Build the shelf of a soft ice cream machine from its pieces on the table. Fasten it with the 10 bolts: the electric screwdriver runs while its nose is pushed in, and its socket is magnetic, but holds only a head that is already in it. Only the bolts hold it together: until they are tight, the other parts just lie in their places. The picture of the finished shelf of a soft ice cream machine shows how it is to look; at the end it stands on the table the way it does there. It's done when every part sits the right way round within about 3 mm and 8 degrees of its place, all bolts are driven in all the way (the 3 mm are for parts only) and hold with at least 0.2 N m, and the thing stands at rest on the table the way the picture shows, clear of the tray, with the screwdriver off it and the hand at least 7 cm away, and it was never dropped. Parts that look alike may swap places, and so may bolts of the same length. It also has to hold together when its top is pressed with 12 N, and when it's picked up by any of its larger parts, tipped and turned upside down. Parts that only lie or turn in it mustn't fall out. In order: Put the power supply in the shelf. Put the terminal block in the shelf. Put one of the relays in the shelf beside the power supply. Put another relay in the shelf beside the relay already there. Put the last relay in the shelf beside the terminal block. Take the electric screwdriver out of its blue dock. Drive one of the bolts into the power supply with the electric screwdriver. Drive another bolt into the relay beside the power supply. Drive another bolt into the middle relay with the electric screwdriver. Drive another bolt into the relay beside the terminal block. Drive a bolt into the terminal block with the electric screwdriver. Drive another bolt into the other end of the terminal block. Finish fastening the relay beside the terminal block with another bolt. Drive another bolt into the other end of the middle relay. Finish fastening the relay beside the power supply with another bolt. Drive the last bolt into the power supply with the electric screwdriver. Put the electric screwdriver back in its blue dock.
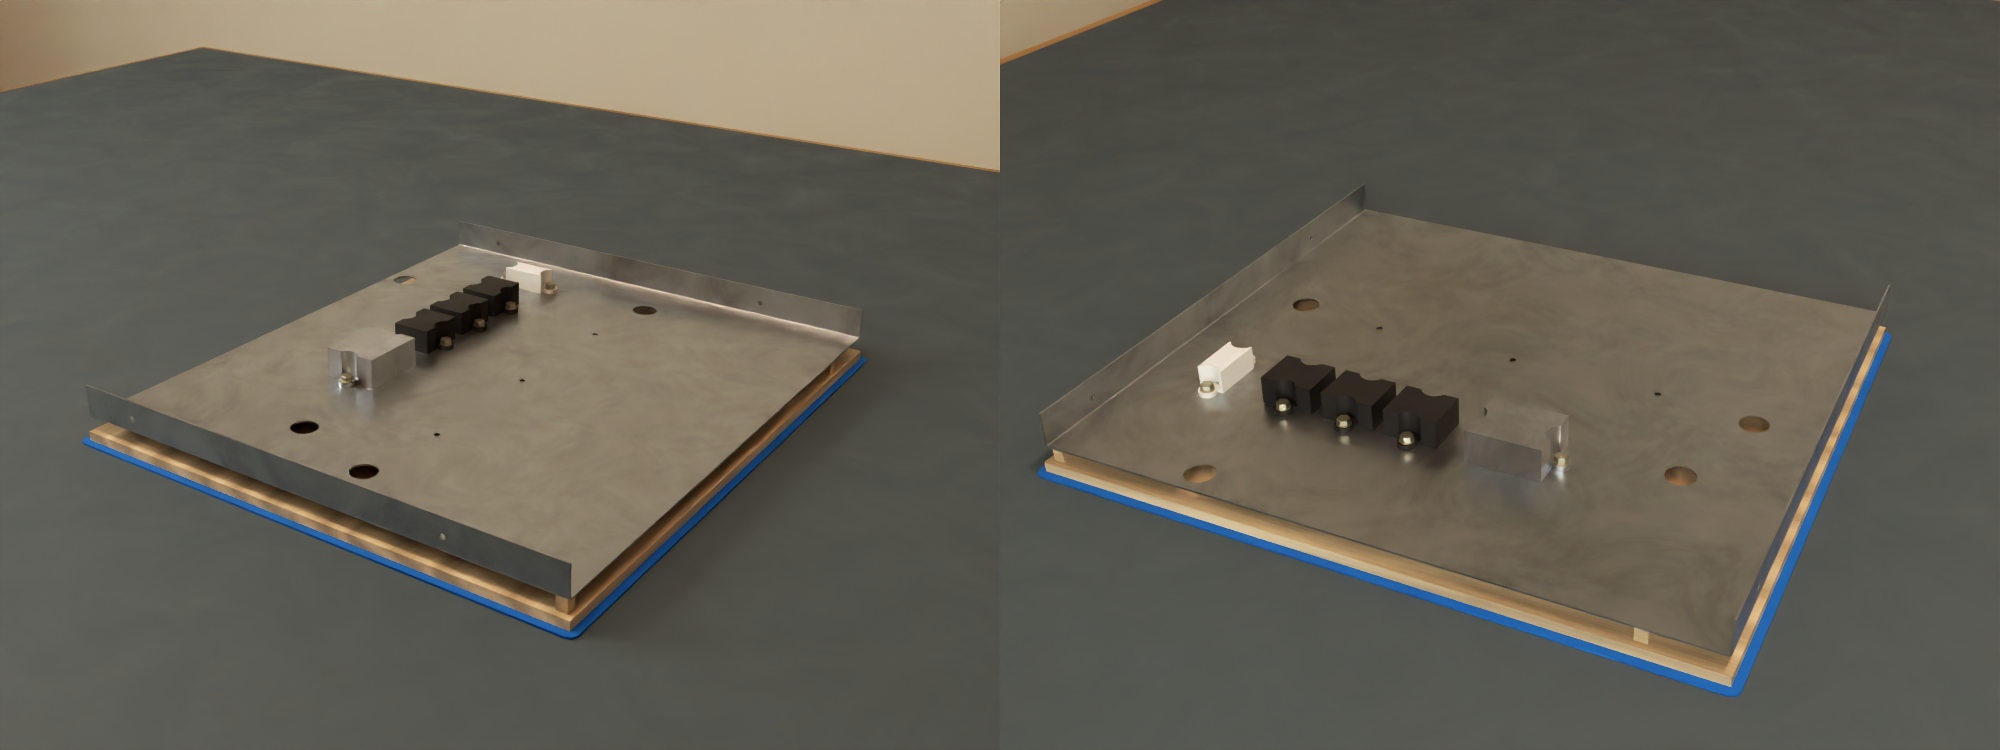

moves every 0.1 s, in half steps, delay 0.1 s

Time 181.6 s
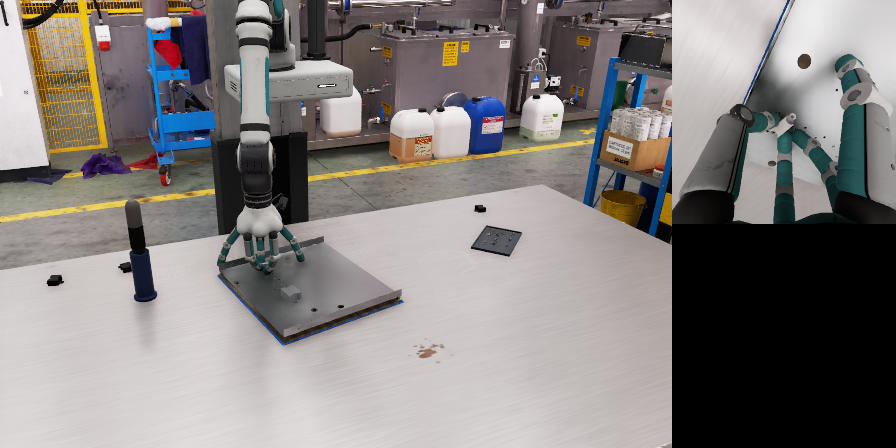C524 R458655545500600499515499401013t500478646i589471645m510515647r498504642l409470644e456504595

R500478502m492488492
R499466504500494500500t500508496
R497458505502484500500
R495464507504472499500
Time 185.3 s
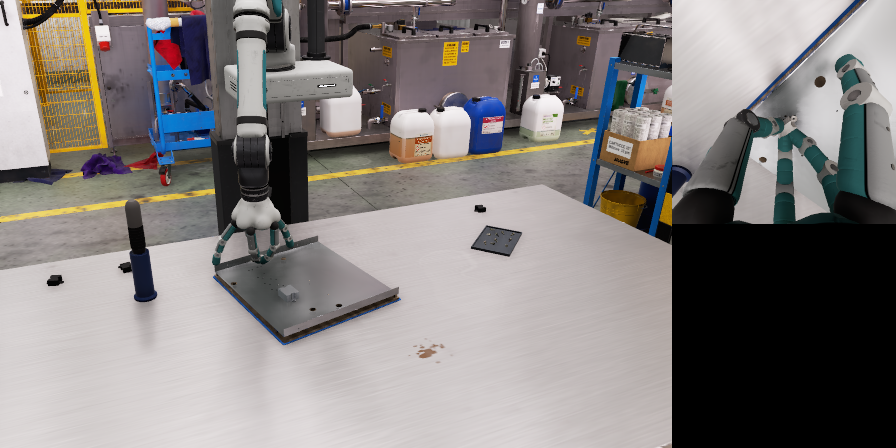C524 R456651547499600505546505412003t500487643i589471645m507509646r499504644l411471645e455501596

Rt499508495
Rt499508495
Rt499508495
Rt499508495
Rt499508495
Rt499508495
Rt499508496
Rt499508496r508495495
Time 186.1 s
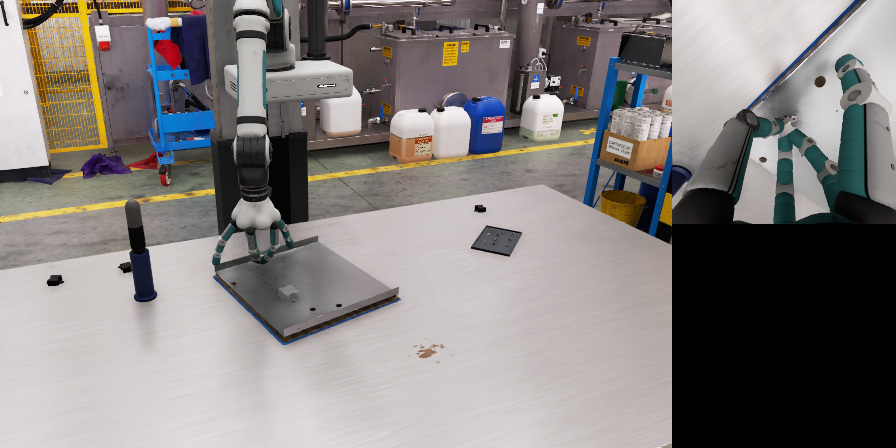C524 R456651547499600505546505412003t500487643i589471645m507509646r499504644l411471645e455501596

Rt499508495r508495494
Rt499508495
Rt499508495r509495494
Rt499508495
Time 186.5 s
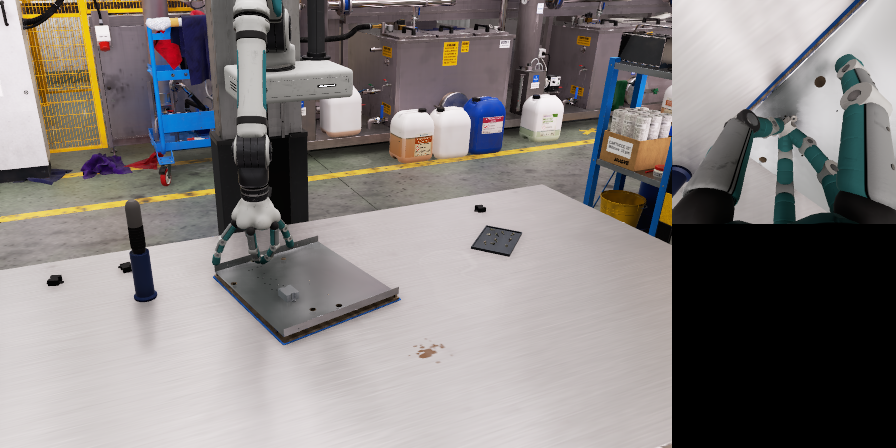C524 R456651547499600505546505412003t500487644i589471645m507509646r499504644l411471645e455501596

Rt499508495
Rt499508495
Rt499508495
Rt499508495
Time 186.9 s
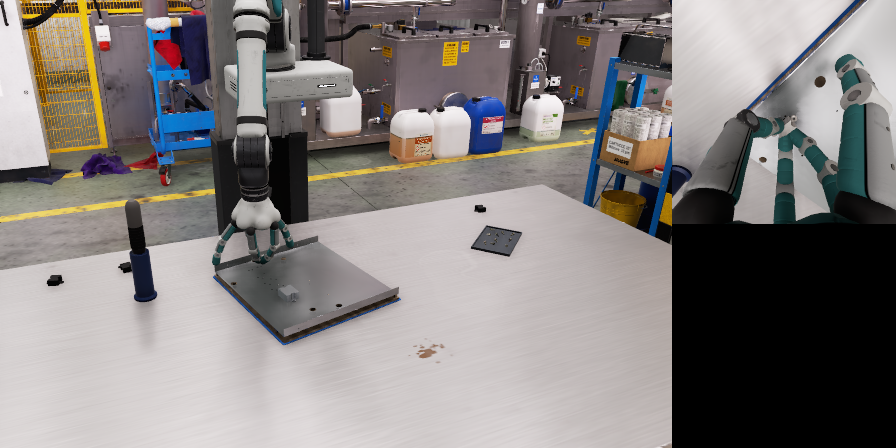C524 R456651547499600505546505412003t500487643i589471645m507509646r499504644l411471645e455501596

Rt499508495
Rt499508495
Rt499508495
Rt499508496
Rt499508496
Rt499508495
Rt499508495
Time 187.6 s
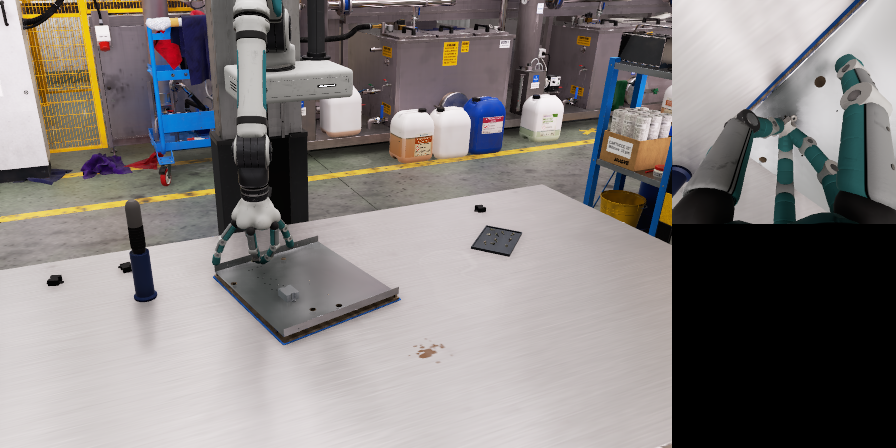C524 R456651547499600505546505412003t500487644i589471645m507509646r499504644l411471645e455501596

Rt499508495m492490493
Rt499508495
Rt499508495
R500496500t499508495
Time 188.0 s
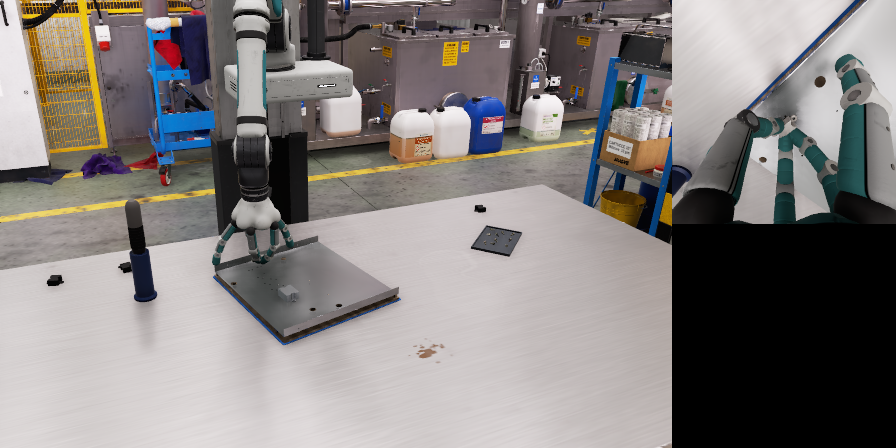C524 R456651547499600505546505412003t500487643i589471645m508509646r500504644l411471645e455501596

R508492499t499508496
R518486499t499508496
R532484496498500500500t499508496
R543486492t499508495r504491494
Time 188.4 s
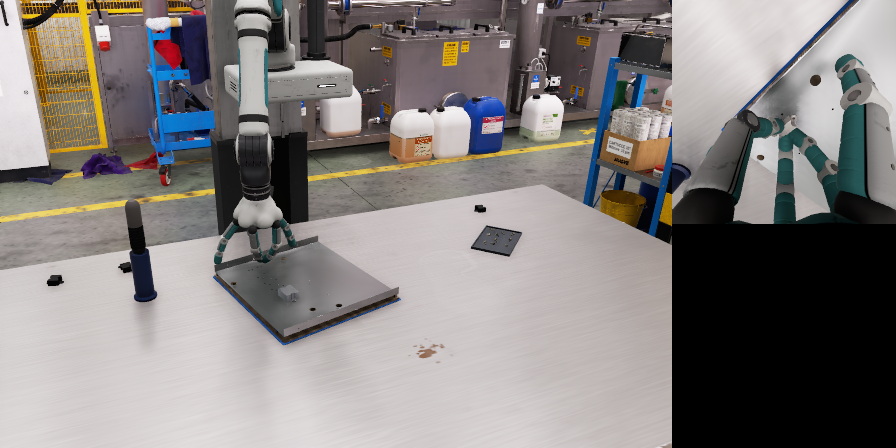C524 R459650547499600505546505411003t500487644i589471645m508509646r500505644l411471645e458500597

R549490487496500499500t499508495
R551496487t499509495
R551502487496500499500t499509495
R551506487t499509495r506493495
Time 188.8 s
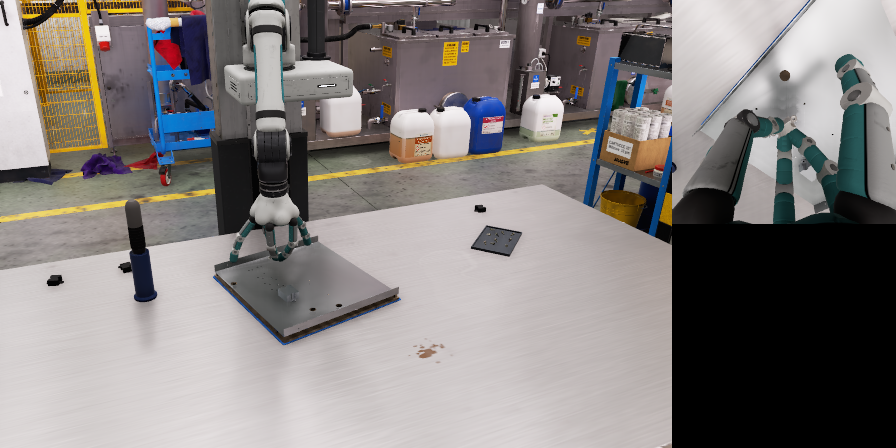C524 R468648544500600503546503411002t500487644i589471645m507508646r498504644l411471645e462500597

R549512489498500498500t499510494
R541516493498500498500t499510494
R530518495t499510494
R516518499498500498500t499510494
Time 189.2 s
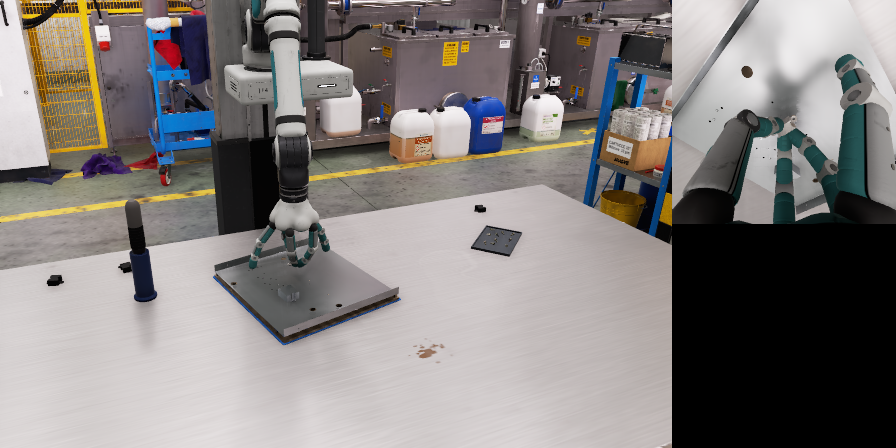C524 R478651542500600501546501411002t500486644i589471645m507508646r498503645l411471645e468503597

R506514499t499510494r506494495
R500508500t499510494
R498504500t499510494
R498502502t499510494
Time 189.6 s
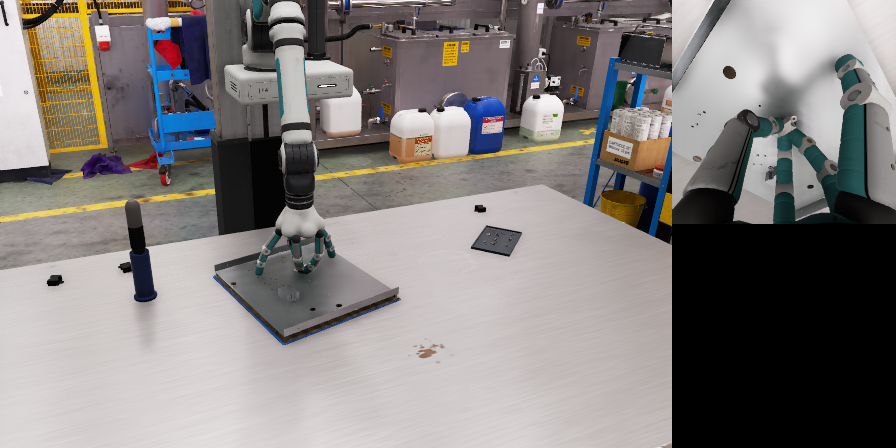C524 R481654541501600500546500411002t500487644i589471645m507508646r499504645l411471645e469506595

Rt499510494
Rt498510494
Rt498510493
Rt498510493r506495495
